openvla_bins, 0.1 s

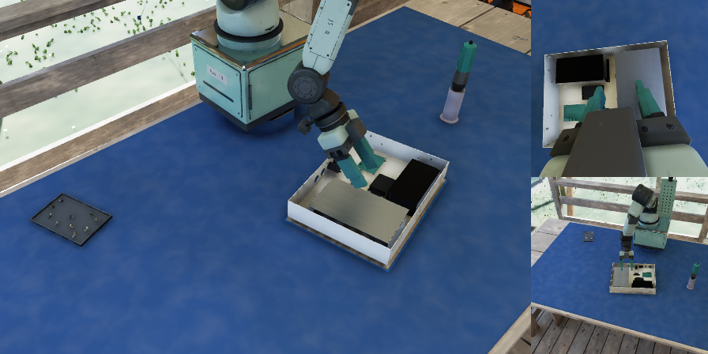R 204 -10 1067, 54 78 31, -49 59 -64, 56. Camera 830, 0 -74 -68

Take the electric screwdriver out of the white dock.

143 119 136 127 126 125 153
